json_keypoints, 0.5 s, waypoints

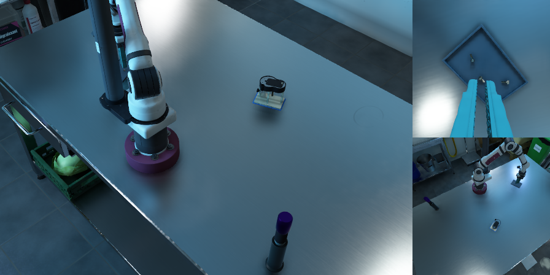R 186 390 41, 0 1 -100, 37 93 1, 11. Camera -563 -808 1102, 48 49 -73, 72 -70 1
{"arm": {"points": [185.3, 389.0, 161.2, 180.0, 375.6, 41.0, 191.4, 404.2, 41.3]}}

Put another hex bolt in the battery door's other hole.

{"arm": {"points": [181.5, 387.2, 167.2, 184.3, 373.3, 47.0, 178.6, 403.6, 47.3]}}
